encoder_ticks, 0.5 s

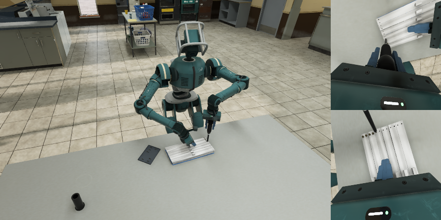R joints 64 43 -79 86 -79 60 -58, 497 -118 50, 0 59 -81, 100 0 0, 0. L joints 95 10 -96 80 -85 86 39, 482 -9 164, 0 0 -100, -50 -87 0, 35. Torso joints 356. Base. Camera 1366 -572 999, -79 23 -57, 28 96 0
2772,2537,1155,3030,1154,2725,1393,0,3124,2164,955,2959,1085,3023,2495,35,356,0,0,2048

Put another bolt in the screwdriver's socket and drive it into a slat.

2772,2537,1155,3030,1154,2725,1393,0,3120,2164,952,2959,1082,3019,2494,0,356,0,0,2048
